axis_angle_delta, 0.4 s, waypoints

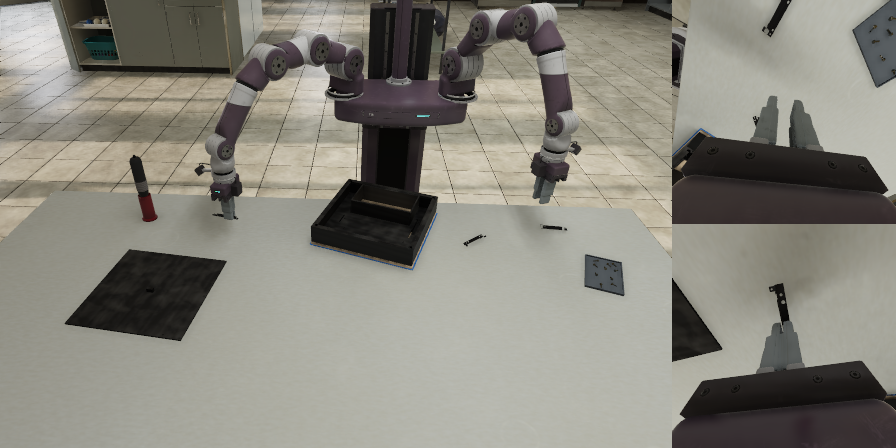R 436 -518 68, 0 -1 -100, -98 21 -1, 2. L 422 396 155, 0 0 -100, 94 34 0, 20. Base. Camera 1647 -126 877, -82 -5 -56, -6 100 0

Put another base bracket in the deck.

right position: -1.3 4.9 7.0; rotation: 0.01 0.02 -1.00 14.7; gripper: 0.3
left position: -0.1 0.0 0.0; rotation: -0.44 0.09 0.89 0.6
base: 0.0 0.0 0.0
